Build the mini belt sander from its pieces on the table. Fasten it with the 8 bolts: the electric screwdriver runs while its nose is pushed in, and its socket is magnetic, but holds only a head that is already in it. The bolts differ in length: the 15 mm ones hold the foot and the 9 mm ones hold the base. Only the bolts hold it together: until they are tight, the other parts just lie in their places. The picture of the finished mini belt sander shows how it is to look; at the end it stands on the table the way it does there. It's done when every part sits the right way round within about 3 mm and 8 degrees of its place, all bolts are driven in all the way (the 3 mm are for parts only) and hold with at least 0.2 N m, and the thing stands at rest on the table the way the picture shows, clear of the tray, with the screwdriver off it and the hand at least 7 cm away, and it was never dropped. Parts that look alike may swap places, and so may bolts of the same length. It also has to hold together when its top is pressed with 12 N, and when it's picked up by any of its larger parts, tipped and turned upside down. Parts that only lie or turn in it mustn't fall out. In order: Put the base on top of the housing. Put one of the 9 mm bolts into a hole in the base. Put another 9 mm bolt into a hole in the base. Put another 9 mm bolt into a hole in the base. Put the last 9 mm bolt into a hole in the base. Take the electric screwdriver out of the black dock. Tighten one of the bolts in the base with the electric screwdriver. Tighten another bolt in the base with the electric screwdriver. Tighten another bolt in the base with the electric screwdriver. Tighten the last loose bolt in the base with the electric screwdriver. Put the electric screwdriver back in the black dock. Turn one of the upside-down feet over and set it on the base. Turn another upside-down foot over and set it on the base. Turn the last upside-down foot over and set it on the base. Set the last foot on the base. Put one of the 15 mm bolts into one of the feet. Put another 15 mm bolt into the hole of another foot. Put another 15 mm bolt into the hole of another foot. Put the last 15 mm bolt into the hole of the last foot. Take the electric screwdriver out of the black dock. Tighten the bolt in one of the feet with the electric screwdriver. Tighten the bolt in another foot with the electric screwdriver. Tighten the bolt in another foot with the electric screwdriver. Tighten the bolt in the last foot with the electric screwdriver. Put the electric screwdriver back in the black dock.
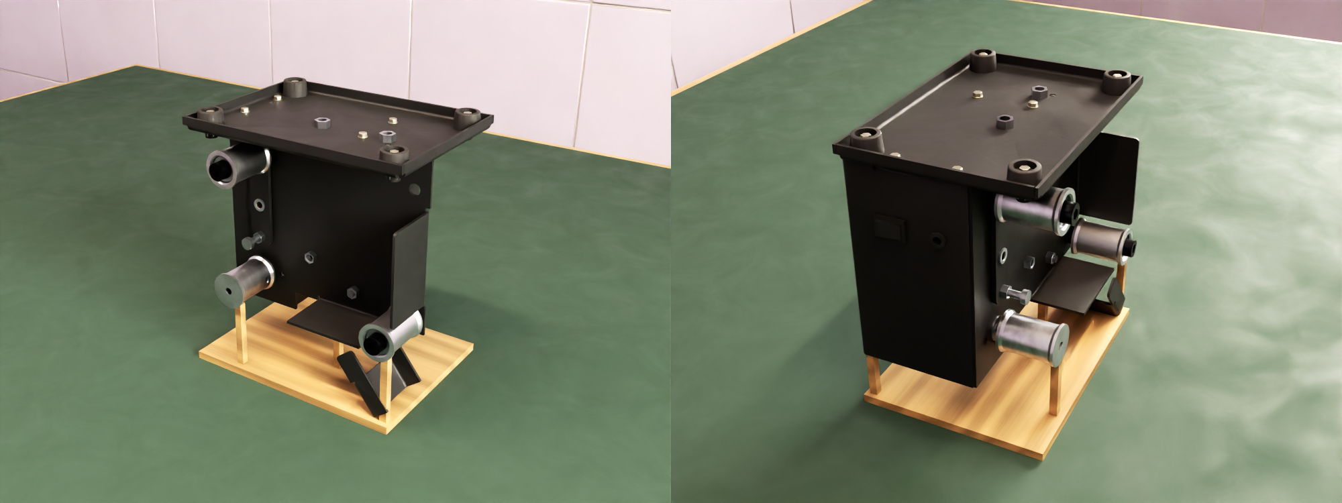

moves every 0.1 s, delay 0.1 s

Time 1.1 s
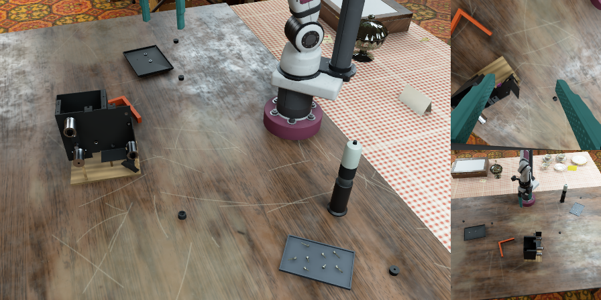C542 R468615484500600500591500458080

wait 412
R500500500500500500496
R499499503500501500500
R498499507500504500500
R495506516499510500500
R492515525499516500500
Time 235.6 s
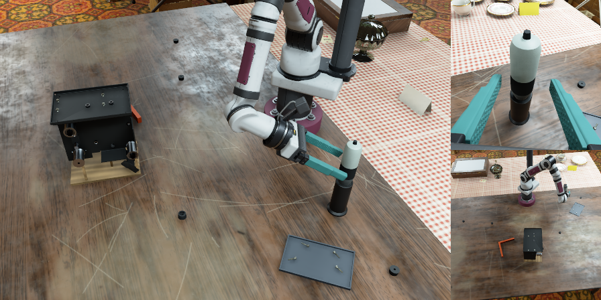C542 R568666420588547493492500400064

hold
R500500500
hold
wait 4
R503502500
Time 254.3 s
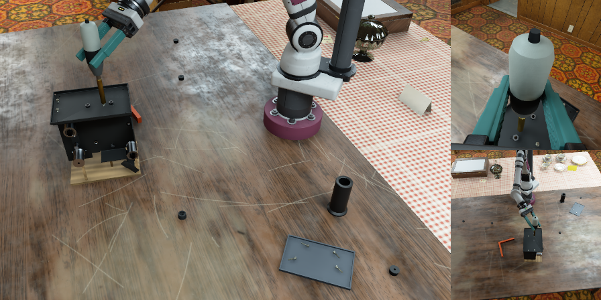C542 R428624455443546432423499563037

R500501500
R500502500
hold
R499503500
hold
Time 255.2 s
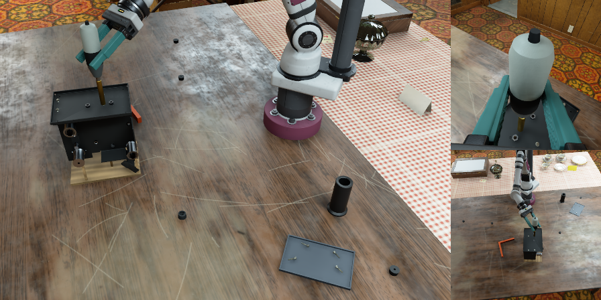C542 R428625456443546432423499563037

R499505500
R499505500
hold
hold
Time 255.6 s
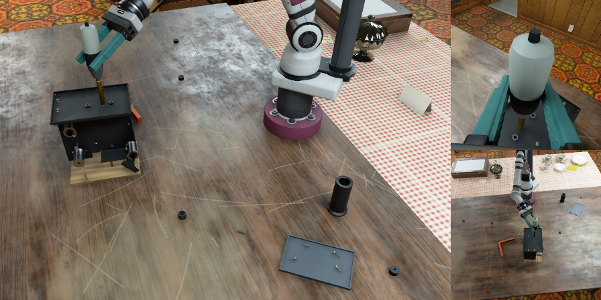C542 R428626456444546432423500564037

R500503500
hold
R500504500
hold
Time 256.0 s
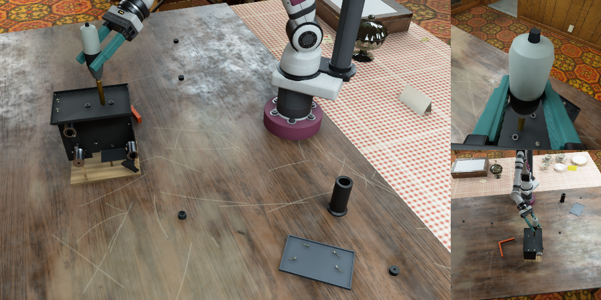C542 R428626456443546432423499564037

hold
hold
hold
hold
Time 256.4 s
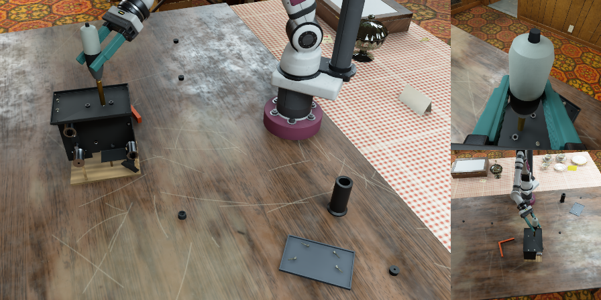C542 R428626456443546432423499563037

hold
hold
hold
hold
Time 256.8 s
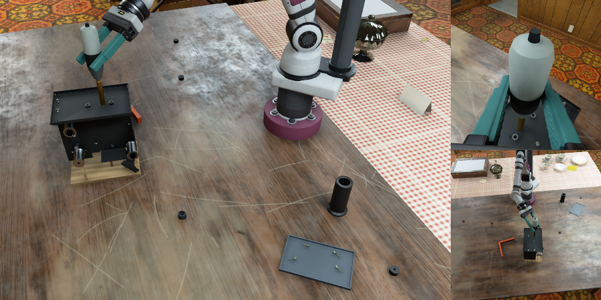C542 R428626456443546432423499563037

hold
hold
hold
hold
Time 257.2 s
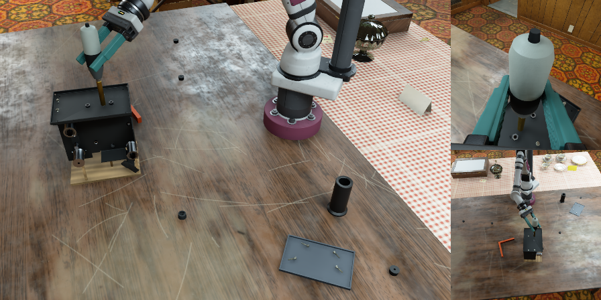C542 R428626456443546432423499563037

hold
hold
hold
hold
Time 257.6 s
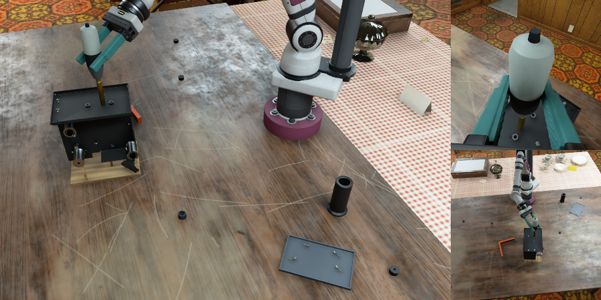C542 R428626456443546432423499563037

hold
hold
hold
hold
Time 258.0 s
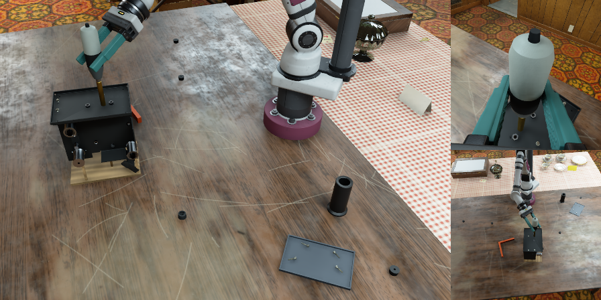C542 R428626456443546432423499563037

R500503500
hold
hold
hold
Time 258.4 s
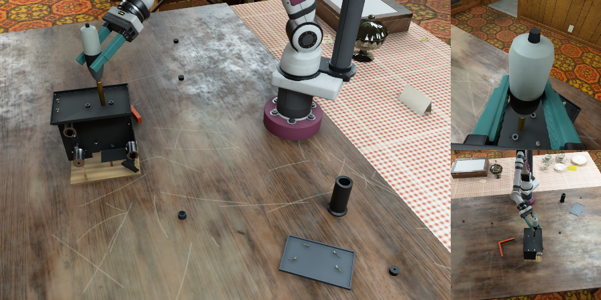C542 R428626456443546432423499563037

hold
hold
hold
hold
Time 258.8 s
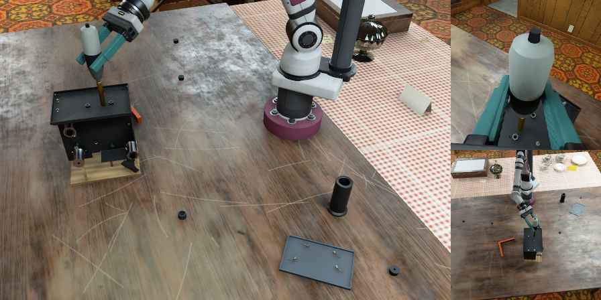C542 R428626456443546432423499563037

hold
hold
hold
hold
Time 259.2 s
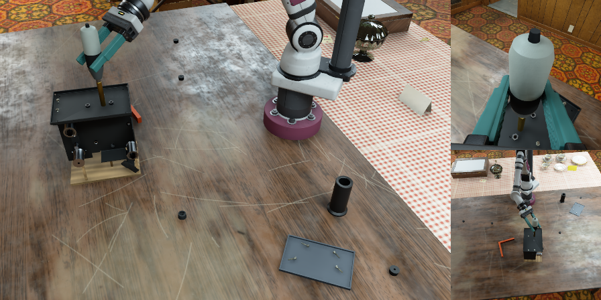C542 R428626456443546432423499563037

hold
hold
hold
hold
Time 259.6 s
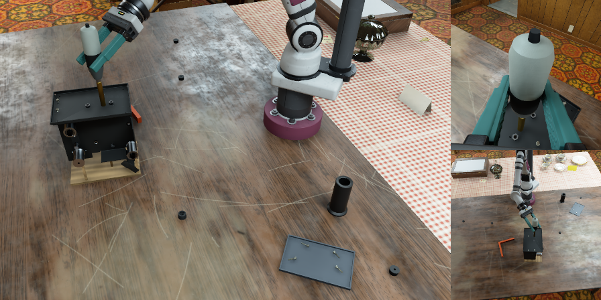C542 R428626456443546432423499563037

hold
hold
hold
hold
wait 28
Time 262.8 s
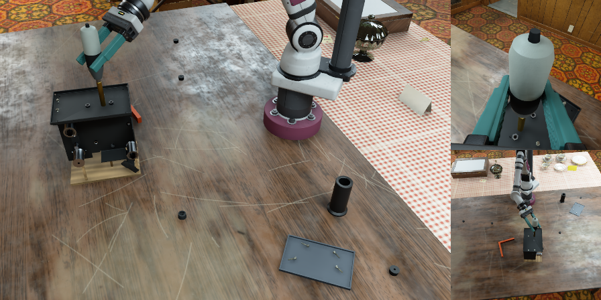C542 R428626456443546432423499563037

hold
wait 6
R500502500
R500500500
R500498500
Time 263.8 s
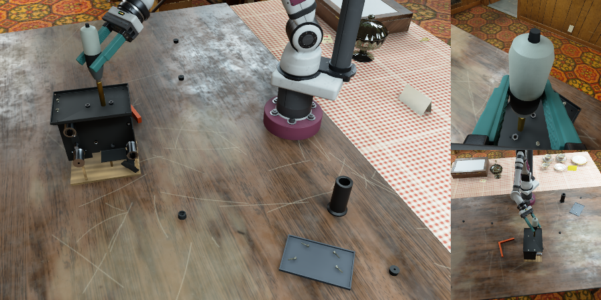C542 R428626456443546432423499563037

R500496500
R500495500
R501493500
R501492501
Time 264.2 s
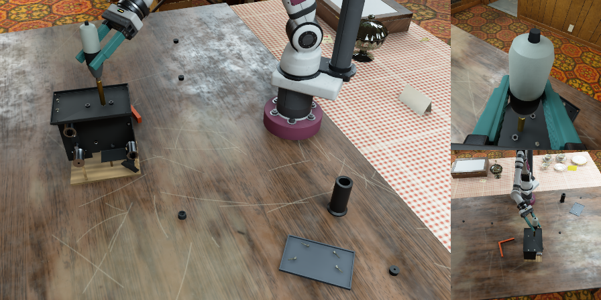C542 R428625456443547432423499563037

R500489501
R499488504
R497491511
R496495517
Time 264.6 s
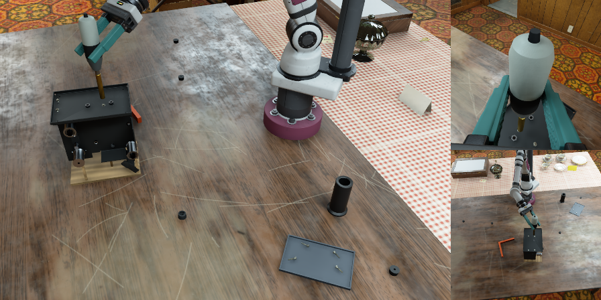C542 R428621457443546432423499563037

R496499519
R496502518
R497504512
R498505506
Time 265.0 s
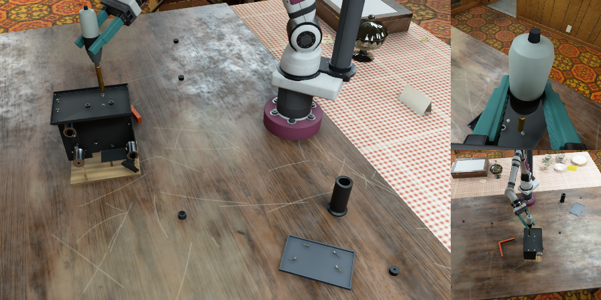C542 R426621465444546432423499563037

R499503503
hold
hold
hold
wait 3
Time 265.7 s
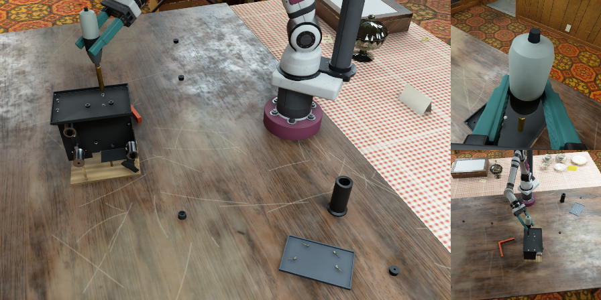C542 R426622466443546432423499563037

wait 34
R500501500
R500502500
R500503500
R500504500
R501504500
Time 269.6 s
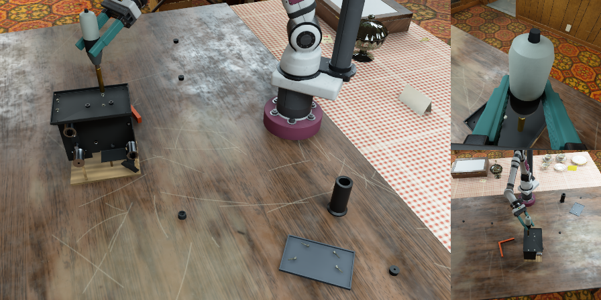C542 R426623466443546432423499563037

R501502500
R500501500
R499502500
R499503500
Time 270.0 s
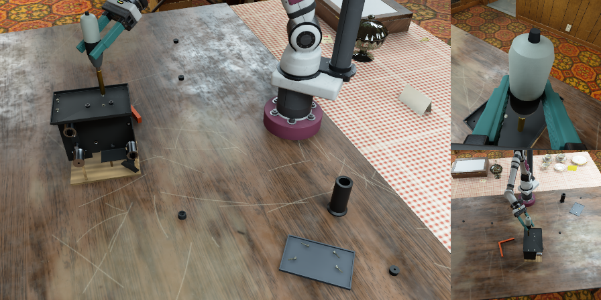C542 R426624465443546432423499563037

hold
R500503500
R500504500
hold
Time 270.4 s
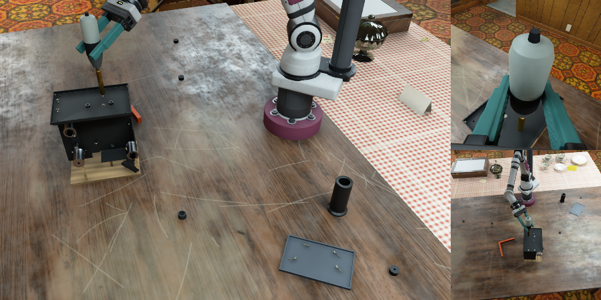C542 R426625465443546432423499563037

R500504500
R500504499
R499504500
R499505500
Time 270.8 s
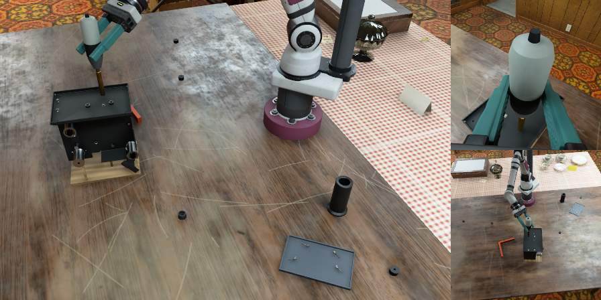C542 R426625465443546432423499563037

R499505500
R499505500
hold
hold
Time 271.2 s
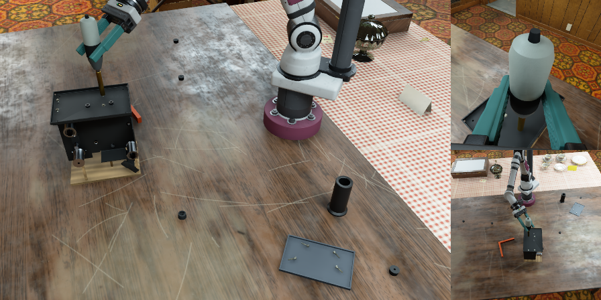C542 R425626465444546432423500563037

R500505499
hold
hold
hold
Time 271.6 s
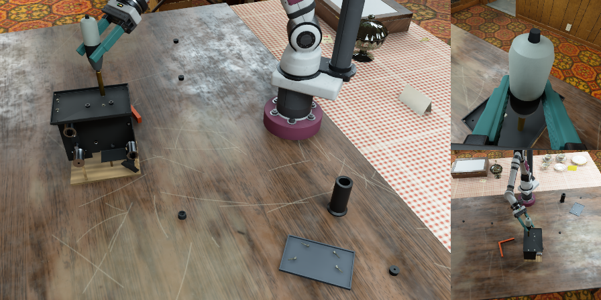C542 R426626465443546432423499564037

hold
R500504500
hold
hold
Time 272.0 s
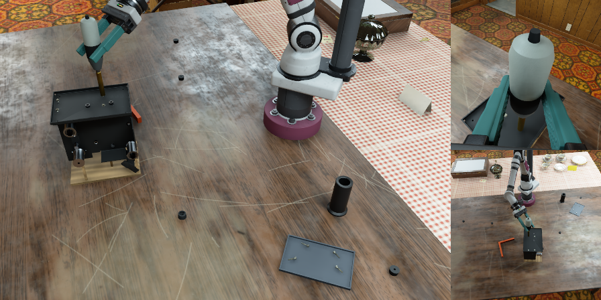C542 R426626465443546432423499563037

hold
R499504499
hold
hold
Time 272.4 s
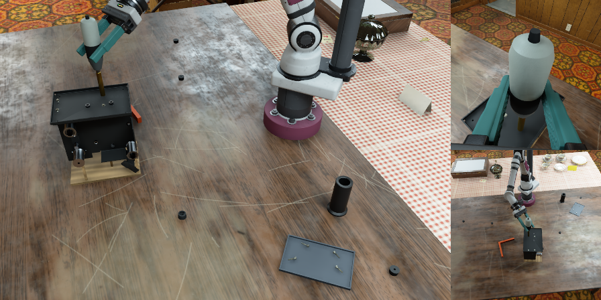C542 R426626465443546432423499564037

R499503500
hold
hold
hold
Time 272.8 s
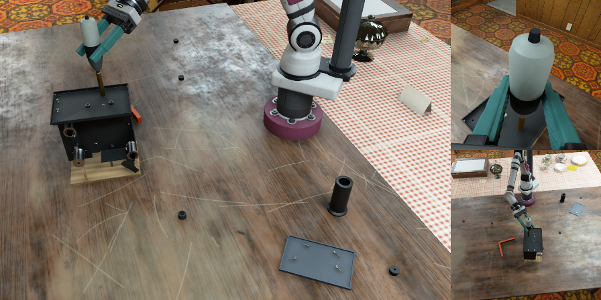C542 R425626465444547432423499563037

hold
R499503499
hold
hold
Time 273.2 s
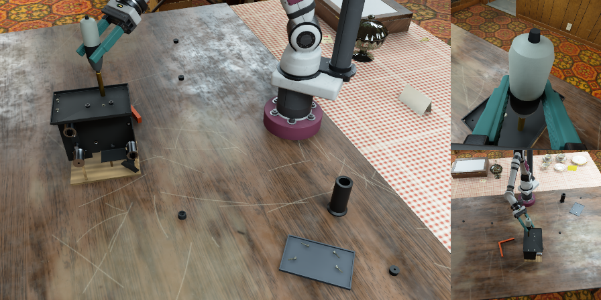C542 R425626465444547432423499563037

R500503499
hold
hold
hold
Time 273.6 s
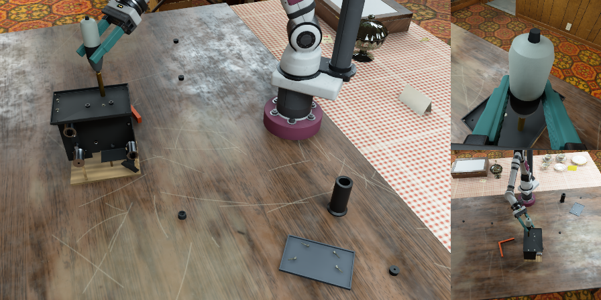C542 R426626465443547432423499564037

hold
hold
R500503500
hold
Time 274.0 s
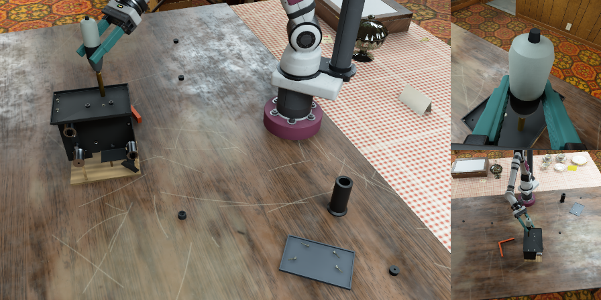C542 R426626465443547432423499563037

hold
hold
hold
hold
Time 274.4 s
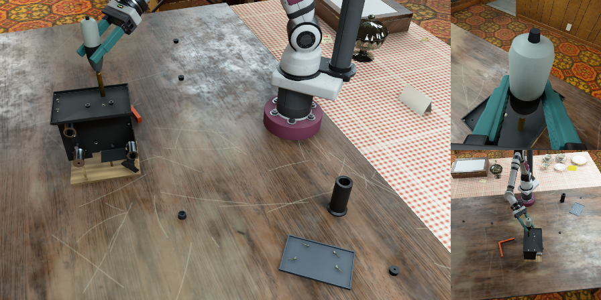C542 R426626465443546432423499563037

hold
hold
hold
hold
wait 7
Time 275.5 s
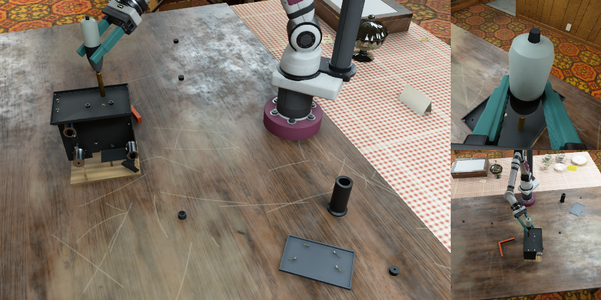C542 R426626465443546432423499563037

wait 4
R500502499
R500500500
R501498500
R500497500
R500496500
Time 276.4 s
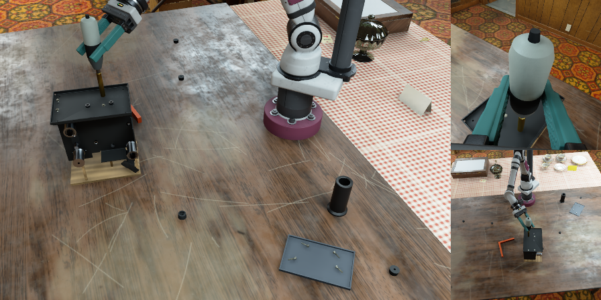C542 R426626465443546432423499563037

R500493500
R499491500
R497489500
R489489498
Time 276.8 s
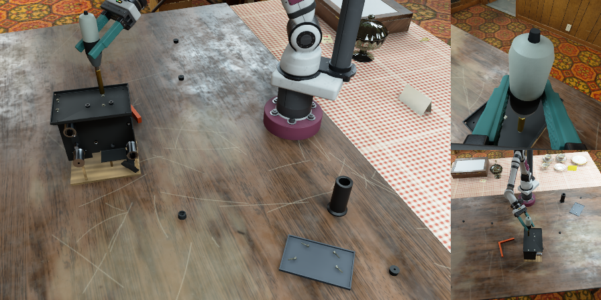C542 R425623465444547432423499563037

R476492495
R466496492
R460498491
R461499491
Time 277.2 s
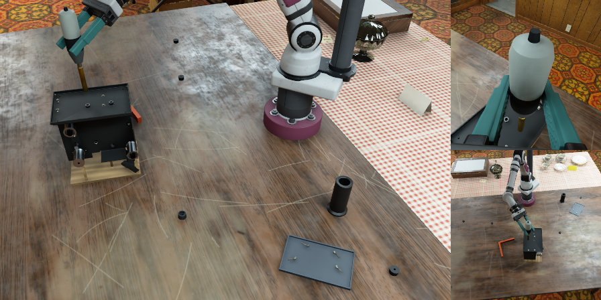C542 R414621463444547432422500563037

R466499492
R475500494
R484503496
R492504497
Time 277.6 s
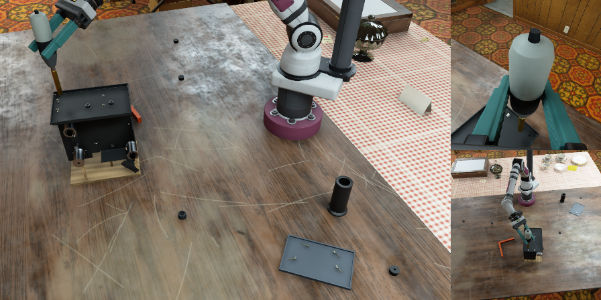C542 R401621460444547432422499563037

R497502499
R499501500
hold
hold
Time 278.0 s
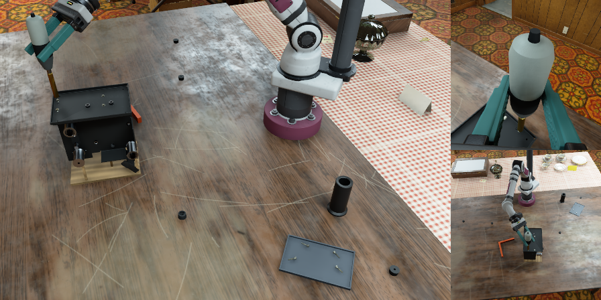C542 R400622459443546432423499564037

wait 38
R500500500
R501502500
R501503500
R500503500
R499503500
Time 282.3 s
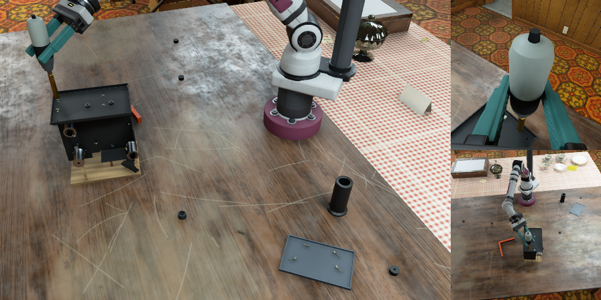C542 R400623459443546432423499564037

R500502500
R500502500
R500502500
R500502500
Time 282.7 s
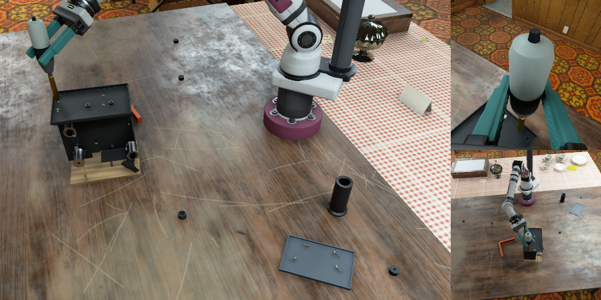C542 R400624459443546432423499564037

R500502499
hold
R500503500
R500503500
R500503499
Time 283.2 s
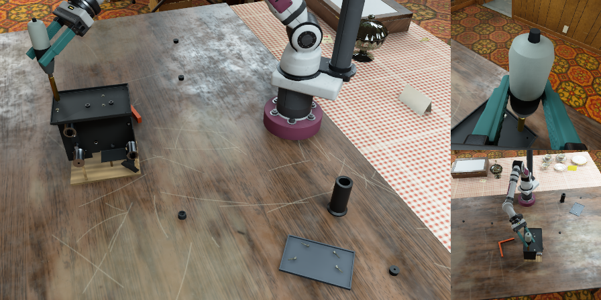C542 R400625459443547432423499563037

R500504499
R500504500
R499505500
R499506499
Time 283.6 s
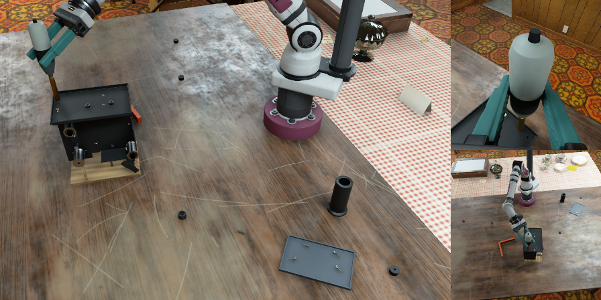C542 R400625459443547432423499563037

hold
hold
R499504500
hold
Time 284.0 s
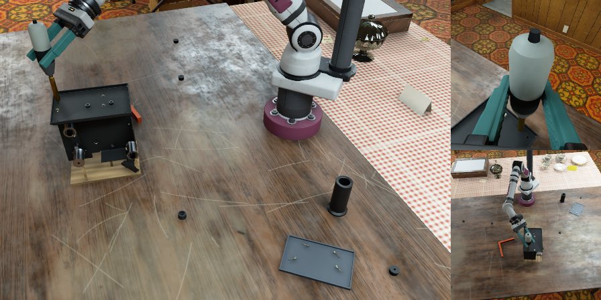C542 R400626459443547432423499564037

hold
hold
hold
hold
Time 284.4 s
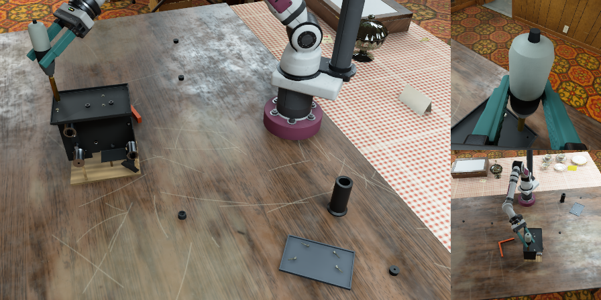C542 R400626459444547432423499563037

hold
R499504499
hold
hold
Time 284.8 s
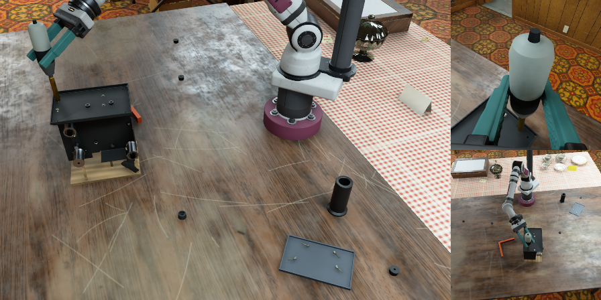C542 R400626459444547432423499564037

R499504500
hold
hold
hold
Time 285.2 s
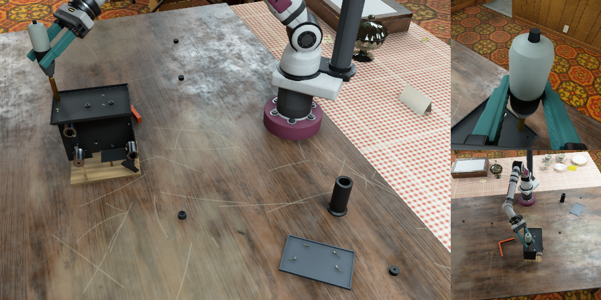C542 R400626459444547432423499563037

R500504500
hold
hold
R499504500
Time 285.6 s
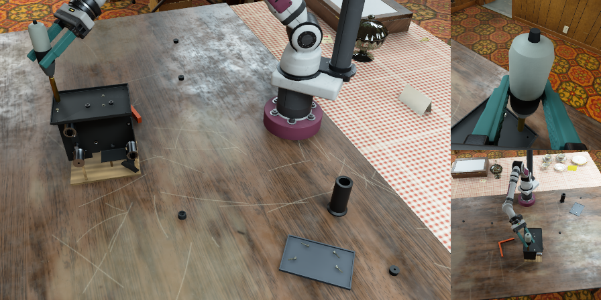C542 R400626459443546432423499564037

hold
hold
hold
R500504499
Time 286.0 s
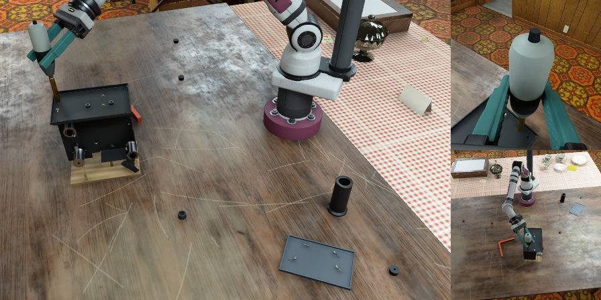C542 R400626459444546432423499563037

hold
R499503499
hold
hold
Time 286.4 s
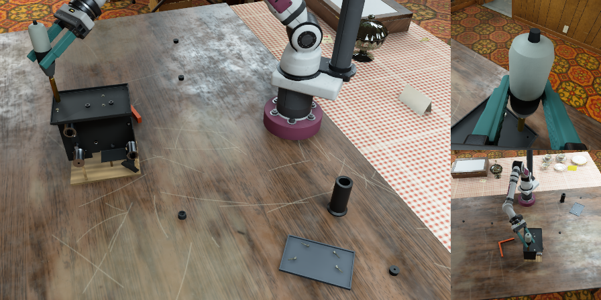C542 R400626459444547432423499564037

hold
hold
R499503499500501500500
R500503499
